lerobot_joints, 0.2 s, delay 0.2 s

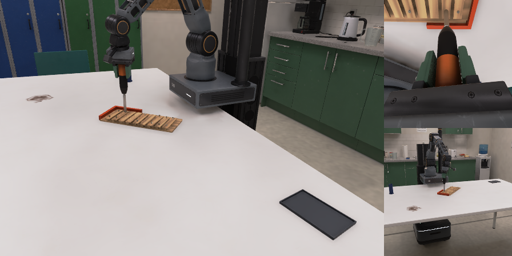R joints -12 19 113 -8 54 -43, 448 58 181, -8 -13 -99, 86 -51 0, 33. Torso joints 480. Base. Camera 726 1208 469, -42 -81 -41, -89 45 3
{"j1.pos": -11.6, "j2.pos": 19.4, "j3.pos": 113.1, "j4.pos": -8.1, "j5.pos": 53.7, "j6.pos": -42.6, "grip.pos": 35, "t1.pos": 479.9, "forward.pos": 0.0, "left.pos": 0.0, "turn_left.pos": 0.0}

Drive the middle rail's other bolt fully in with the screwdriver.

{"j1.pos": -11.6, "j2.pos": 19.7, "j3.pos": 113.3, "j4.pos": -8.1, "j5.pos": 53.1, "j6.pos": -42.4, "grip.pos": 0, "t1.pos": 479.6, "forward.pos": 0.0, "left.pos": 0.0, "turn_left.pos": 0.0}
